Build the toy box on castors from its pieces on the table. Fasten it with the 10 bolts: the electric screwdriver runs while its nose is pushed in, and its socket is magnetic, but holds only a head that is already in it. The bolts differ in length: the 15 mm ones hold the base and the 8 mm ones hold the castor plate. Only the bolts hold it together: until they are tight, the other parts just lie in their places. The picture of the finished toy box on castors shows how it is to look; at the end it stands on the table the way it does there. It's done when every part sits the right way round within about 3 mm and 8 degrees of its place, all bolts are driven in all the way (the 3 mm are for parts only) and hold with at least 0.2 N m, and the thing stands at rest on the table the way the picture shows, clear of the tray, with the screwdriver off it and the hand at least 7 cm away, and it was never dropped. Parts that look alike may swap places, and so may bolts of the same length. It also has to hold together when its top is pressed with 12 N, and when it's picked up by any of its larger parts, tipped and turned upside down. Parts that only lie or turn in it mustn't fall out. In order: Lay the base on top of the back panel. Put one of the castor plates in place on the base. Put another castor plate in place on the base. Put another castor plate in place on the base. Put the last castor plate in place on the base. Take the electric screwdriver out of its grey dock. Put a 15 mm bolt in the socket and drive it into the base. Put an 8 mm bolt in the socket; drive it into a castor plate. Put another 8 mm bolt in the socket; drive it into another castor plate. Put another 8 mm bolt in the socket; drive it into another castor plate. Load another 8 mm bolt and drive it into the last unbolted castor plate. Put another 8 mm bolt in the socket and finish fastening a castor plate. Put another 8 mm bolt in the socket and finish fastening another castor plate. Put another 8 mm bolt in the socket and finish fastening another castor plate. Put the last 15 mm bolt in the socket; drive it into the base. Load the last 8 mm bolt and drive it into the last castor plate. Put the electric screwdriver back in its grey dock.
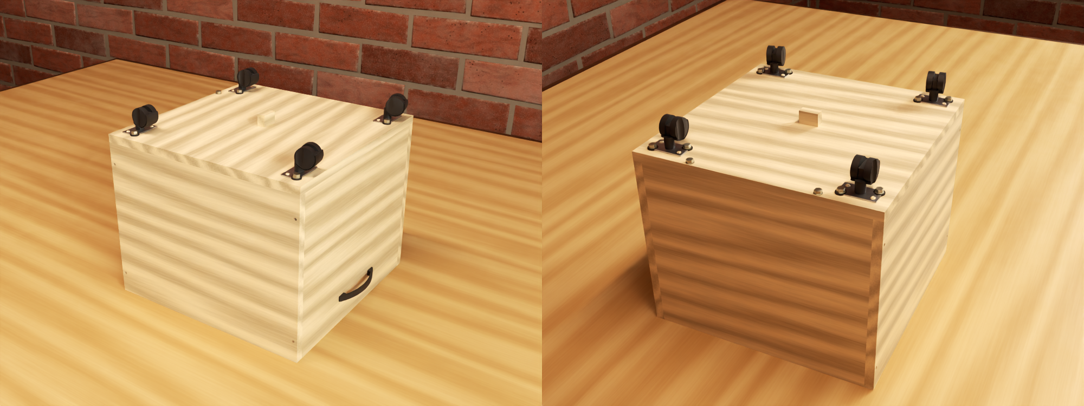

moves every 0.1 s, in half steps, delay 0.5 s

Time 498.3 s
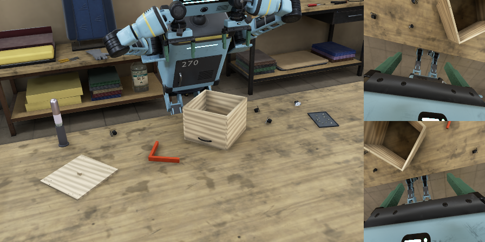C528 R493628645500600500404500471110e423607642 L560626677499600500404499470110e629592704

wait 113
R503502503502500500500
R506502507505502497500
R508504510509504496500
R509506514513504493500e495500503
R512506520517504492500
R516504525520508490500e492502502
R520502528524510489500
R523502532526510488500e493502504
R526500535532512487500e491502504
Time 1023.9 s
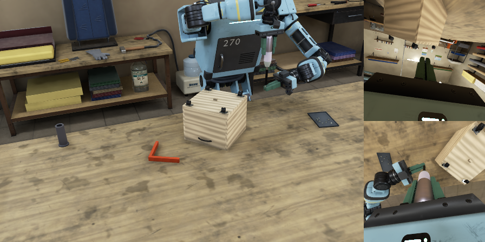C528 R588621627500600500405500468032e513580640 L587661627410516460541500409002e676661715

R500510500
R498512500
R498512500
L500492500
hold
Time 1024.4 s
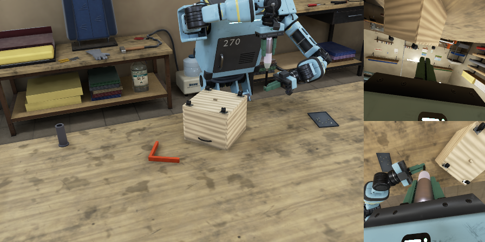C528 R588622627500600500405500468032e513581640 L587662627410517460541501409002e676661715

R502504502
R500498502
R500496502
R500498502
R500500502
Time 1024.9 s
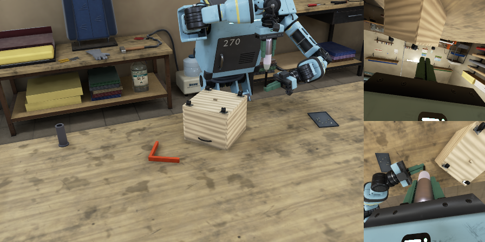C528 R587623627499600500405499468032e513581640 L587661627410517460541500409002e676660715

hold
hold
hold
hold
hold
hold
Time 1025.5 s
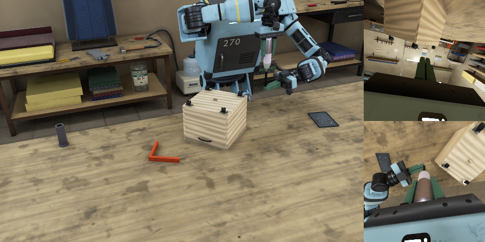C528 R587622627499600500405499468032e512581640 L587661627410517460541500409001e676660715

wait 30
L500500500500500500515
L500500500500500500512
hold
hold
R500490500 L505502503
R500478500 L518508508
R494472499 L533514513492502493500
R474474495 L542522514472508475500
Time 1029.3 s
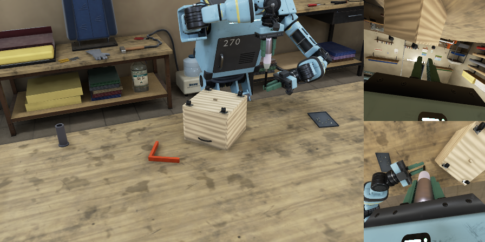C528 R587623628500600500405500468032e512581640 L587661627410517460541500409013e676660714

R450480488e456490503 L547528510452514457500
R427488483 L550532506439522443500e534478505
R410494480 L555534507436528438500
R404486480 L560522506432534439500
R401504478 L558540512438538438500
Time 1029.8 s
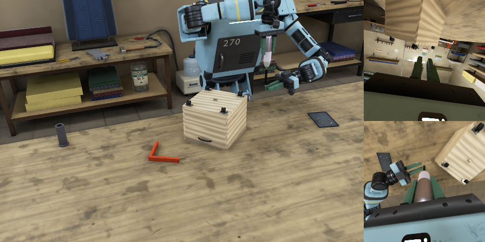C528 R586619627500600500405500468032e511579641 L592663629410519460540494408013e679660718

R400500474 L557530508438544440500
R400502474 L555532509440548439497
R405502475 L553534509442552441500
R405498477e432510527 L555532509445558442500e520470496
R408496479 L557532508449562443500
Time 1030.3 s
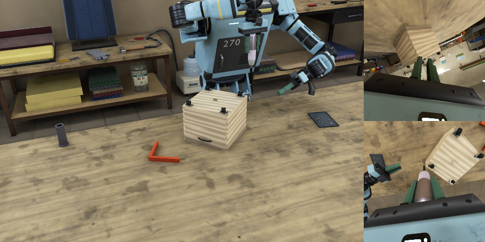C528 R564617623500600500405500468032e490581642 L607672631417543463497432426013e687654720

R406496481 L559534510453566444500
R402496480 L557534510456568448500
R399498478 L557530510459572449500
R399500478e446512536 L558532514463576451500
R414510481 L558532512467578452500
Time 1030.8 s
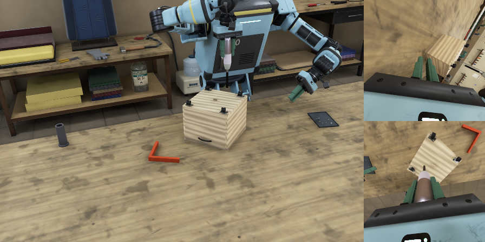C528 R538617616500600500405500468032e469585649 L622680633432567470433427487010e692647720

R444530487 L557532510474582452500
R472546492 L559530508476584456500
R491542494 L561526508481586457500e505476487
R500528498 L561526509485588460500
R504518501 L561526509490590461500
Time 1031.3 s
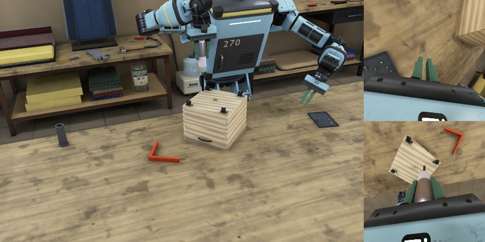C528 R511617610500600500405500468032e455589657 L638689636452585479425473560010e695642719

R502510502 L559528510494590464500
R502506500 L557526510499588467500
L549526508502578473500
R500500500 L536530505504558481500
R500500500 L523530503504536489500
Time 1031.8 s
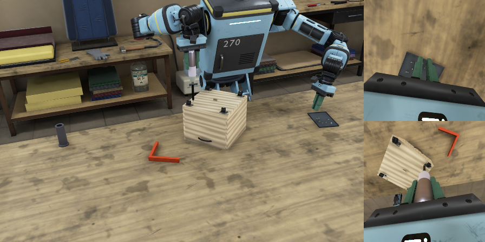C528 R506627608500600500405500468032e452594659 L654697639477597490491508599010e695637715

L511524504503516493500
L503516503
L500510502500500500500
L500506500
hold
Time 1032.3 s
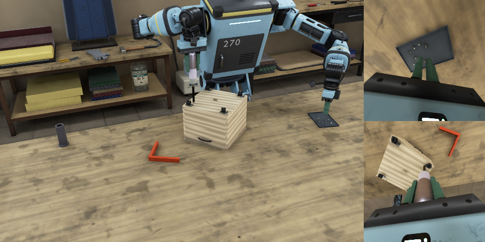C528 R506629608500600500405500468032e451594659 L667705641498600500557502582010e694636712

hold
L500500500
hold
hold
hold
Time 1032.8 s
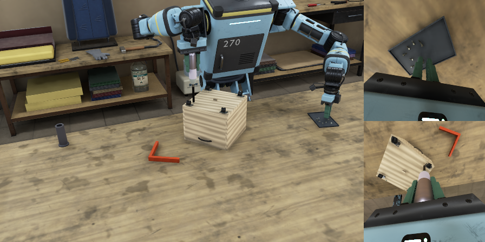C528 R506629608500600500405500468032e452594659 L668708641500600500560500580010e693637712

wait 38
R498500498
R495500497
R493500497
R494500499
hold
R500500502
hold
hold
R500500500
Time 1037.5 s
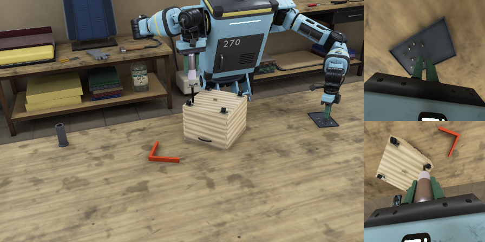C528 R505629608500600500405500468032e451595659 L668708641500600500560500580010e693637712

R500500502
hold
R498498502
R499498504
hold
R501500504
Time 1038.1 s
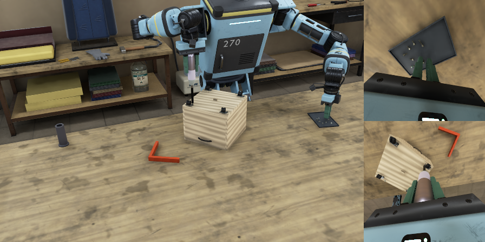C528 R505630608500600500405500468032e451595660 L668708641500600500560500580010e693637712

R500500502
R500500500
R500502498
R500504498
hold
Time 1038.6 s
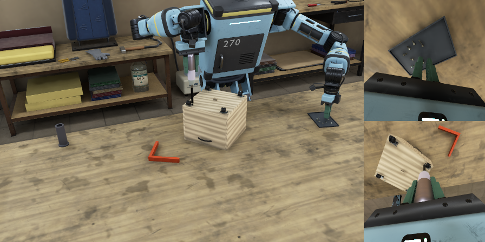C528 R505630609500600500405500468032e450595660 L668708641500600500560500580010e693637712

hold
hold
hold
hold
hold
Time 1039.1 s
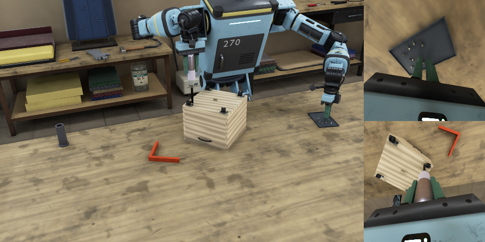C528 R505630609500600501405500468032e450595660 L668708641500600500560500580010e693637712

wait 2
R500500500
hold
R500500498
hold
R497500497
R497500497
R499500496
R503500497
hold
R504500499
R504500501
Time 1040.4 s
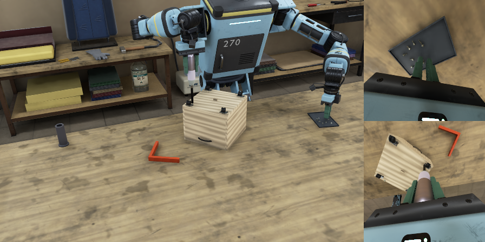C528 R504630608500600501405500468032e451595660 L668708641500600500560500580010e693637712

R505500503
R501500506
R499500504
R497500503
R494500501
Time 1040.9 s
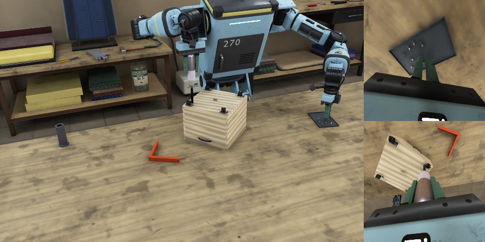C528 R505630608499600501405500468032e451595659 L668708641500600500560500580010e693637712

hold
hold
R500502500
R502504500
R502504498
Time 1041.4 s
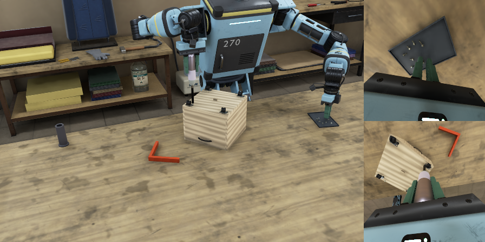C528 R505630609500600500405500468032e450596660 L668708641500600500560500580010e693637712

hold
R500504498
hold
hold
hold
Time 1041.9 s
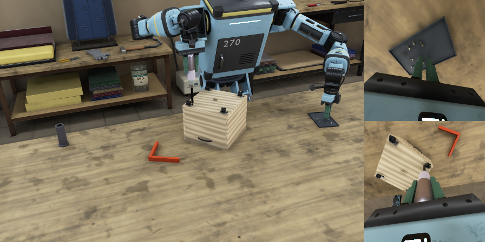C528 R505630609500600500405500468032e450596660 L668708641500600500560500580010e693637712

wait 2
R500500500
R500498502e497492505
hold
R502498502
R504498499
R503498497
R501498496
R499498496
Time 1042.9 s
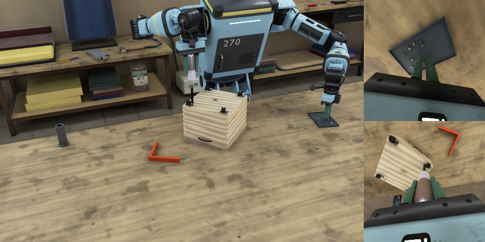C528 R505630609500600500405500468032e450594660 L668708641500600500560500580010e693636712

R497498497
hold
R498500500
R498500502
R499500504
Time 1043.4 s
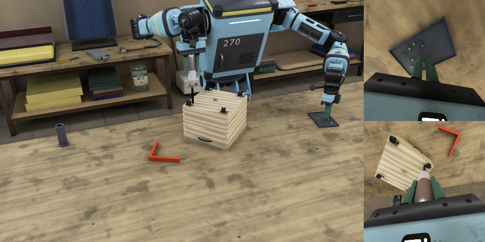C528 R505630608500600500405500468032e451594660 L667708641500600500560500580010e693636712

hold
R501500504
R503500503
R504498501
R504496499
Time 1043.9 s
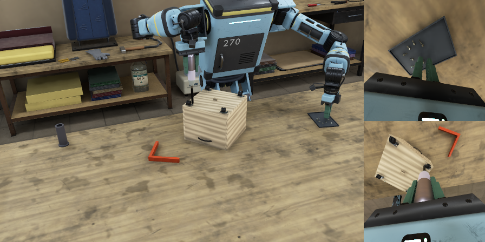C528 R505630608500600500405500468032e450595660 L668708641500600500560500580010e693636712

R502498498
R500500498
hold
R500502500
hold
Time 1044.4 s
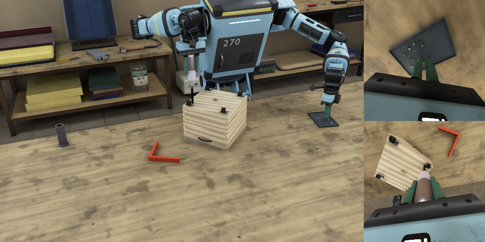C528 R505630609499600500405499468032e451595660 L667708641500600500560500580010e693637712

hold
hold
hold
hold
hold
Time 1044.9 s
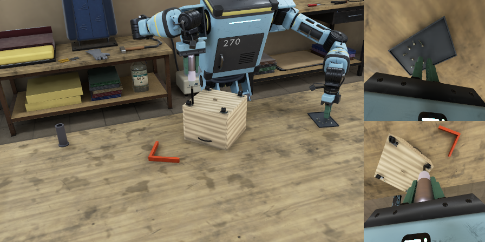C528 R505631608500600500405500468032e451595660 L668708641500600500560500580010e693636712

hold
hold
hold
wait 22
R500500500 L500502500
R502504500 L500504500
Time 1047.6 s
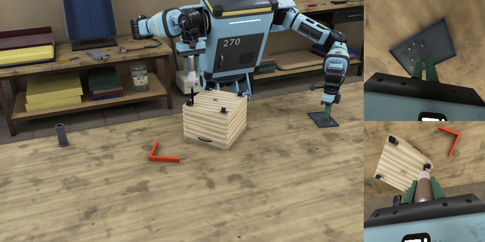C528 R505631608500600500405500468032e451595660 L667708641500600500560500580010e693636712

R502506500 L500506502
R500508500 L500506502
R500510498 L502506500
R500512500 L502506500
L500508500
R500510500 L500508500
R500508500500500498500
L500502498
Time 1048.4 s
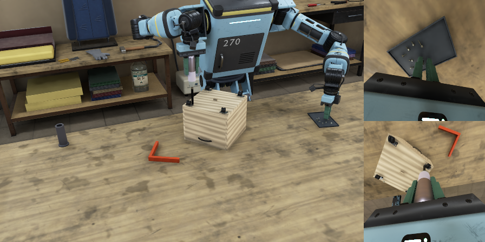C528 R505632608499600500405500468032e451595660 L668709641500600500560500580010e693637712

L500502498
L500502500
L500502500500500500497
R500510500 L500502500500500500504
hold
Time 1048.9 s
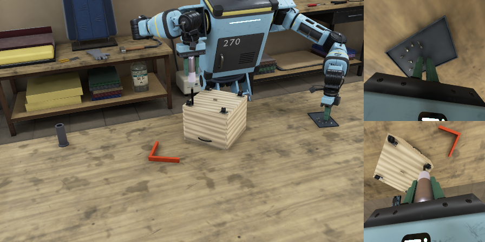C528 R505632609499600500405499468032e450595660 L668711642500600500560500580010e692638712

hold
hold
L502502498
L503500495
R502508500 L505500495
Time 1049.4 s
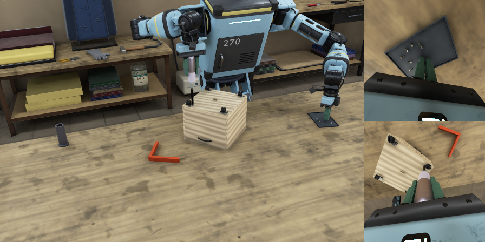C528 R505633609500600500405499468032e450596660 L668711642500600500560500580004e692638712

R502508498 L505500495
hold
hold
R500508500 L502500500500500500495
hold
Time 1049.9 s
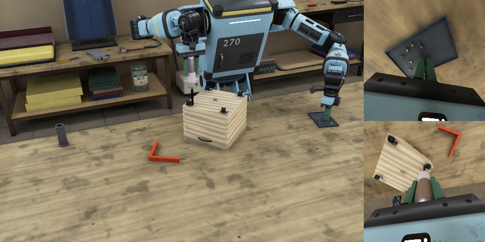C528 R505633609500600500405499468032e450596660 L668711641500600500560500580004e692638712

hold
hold
hold
hold
hold
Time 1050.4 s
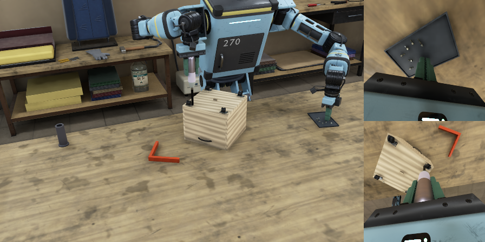C528 R505633609500600500405500468032e450596660 L669711641500600500560500580002e692638712

hold
hold
hold
hold
hold
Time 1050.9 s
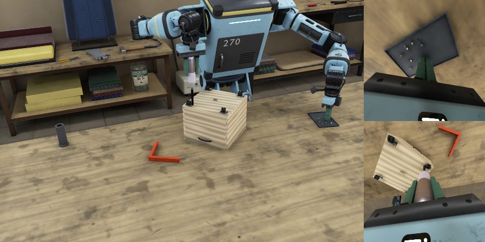C528 R505633609500600500405500468032e450596660 L669711641500600500560500580002e692638712

L498492498
R502508500 L496474499
L487462499497484505500
L472462496495458513500e514490507
L455468491497434523500
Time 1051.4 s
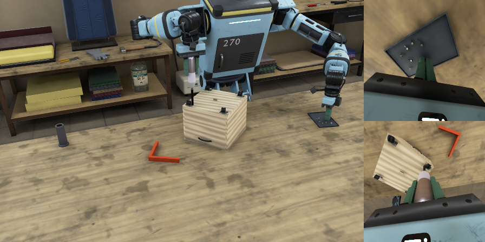C528 R505633609500600500405500468032e450596660 L669711641500600500560500580002e692638712

R500508500 L444472487498418531500
L437470485501410535500
L434470487507408535500
L434468487512410538500e500512508
L436468489515412542500
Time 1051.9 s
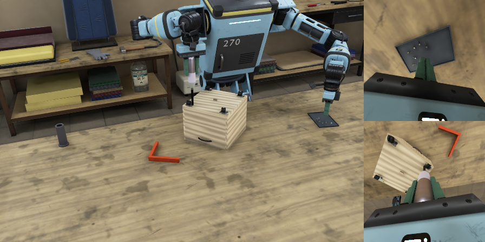C528 R505633609499600500405499468032e450596660 L663703640491600496535507593002e694636713

L436468489521414543500
L432468488526416546500
L430468488530418547500
L434468489533420548500
L434466489537424551500e491518504
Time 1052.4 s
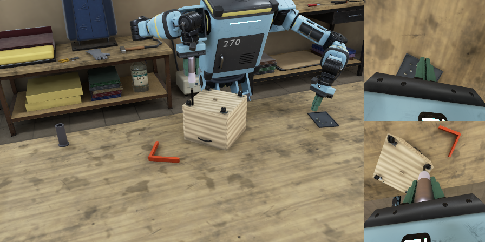C528 R505633609499600500405499468032e450596660 L645694637465592485452496587002e694640716

L434464489542428554500
L436464487546432554500
L436466489550436555500
L438466489553440556500
L440468488555444558500
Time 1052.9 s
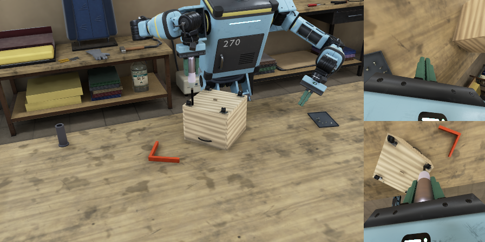C528 R505633609499600500405499468032e450596660 L627685634442577474419447525002e692646718

L439468491558448561500e480526500
L441464492562452560500
L441464492564458562500
L439464491567462564500
L443468492564468560500
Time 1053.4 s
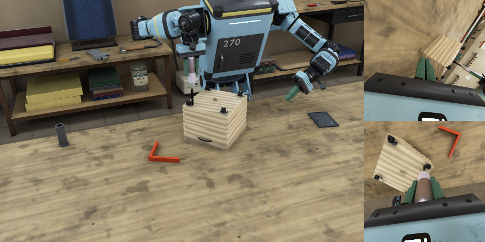C528 R505633609499600500405499468032e450596660 L610676631424556467462421452002e686653717

L449468492559476555500
L462474494546484543500
L474484495533490530500
L485490497520494518500
L493496497511496512500
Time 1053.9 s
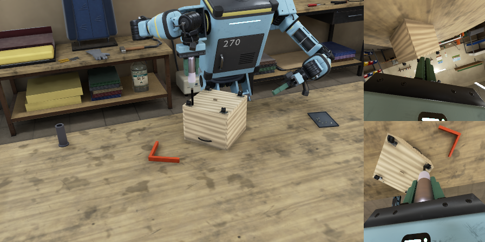C528 R505633609499600500405499468032e450596660 L594666629413530461526462411002e679660717

L495498497506498507500
L495500497505498503500
hold
L500500498
L500500498500500502500
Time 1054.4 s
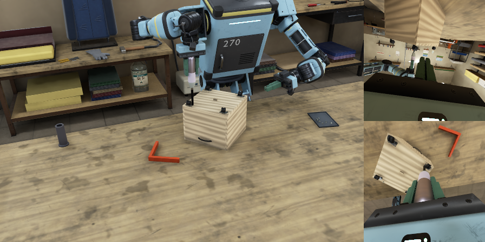C528 R505633609499600500405499468032e450596660 L588662628410517460540497409002e675664716

hold
hold
hold
hold
hold
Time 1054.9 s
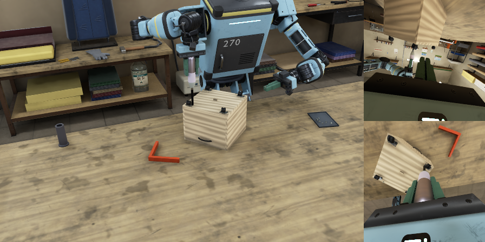C528 R505633609499600500405499468032e450596660 L587661627410516459541500409002e674664716

hold
R500506500
R498502502
R498500502500498498500
R498500500502494500500
R500500500502494500500
R500500500
hold
R498498500
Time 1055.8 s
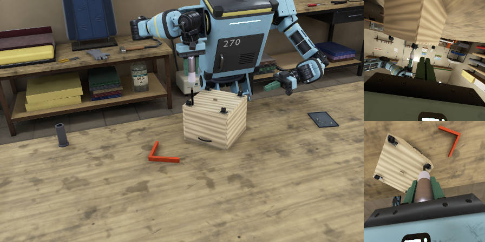C528 R505632609500600499405500468032e450596660 L587661627410516459541500409002e674664716

R498496500
R500494500
R500490502
R500488502
R498486502
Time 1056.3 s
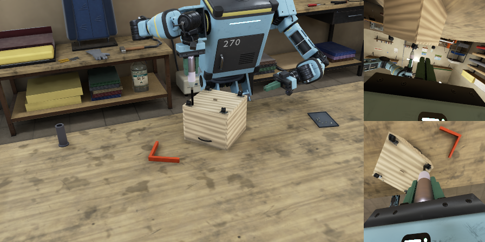C528 R505632609500600500406500465032e450596660 L587661627410516459541500409002e674664716

R498486502
R500476500e504484499
R504462499500502500500 Le505494497
R512444499500504500500
R519436502500506500500
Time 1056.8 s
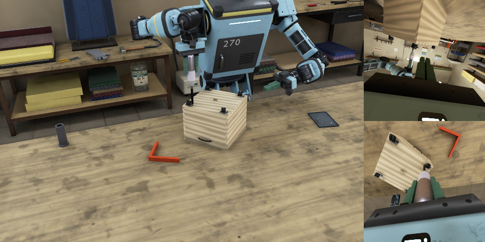C528 R504630609500600500406500465032e450596660 L587661627410516459541500409002e674664716

R546444507
R575472515e541472473
R594492519500500502500
R598498520
R597502522 L500504502
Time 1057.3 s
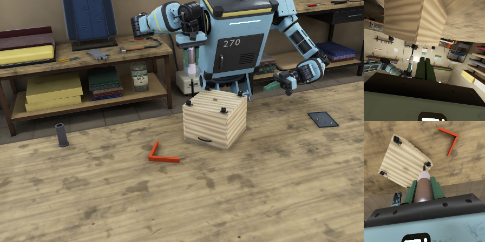C528 R506619609500600500405500468032e453591658 L587661627410516459541500409002e675664716

R598496526e559480471
R598494526 Le503504497
R599494524e570478475
R599500522
R601500522
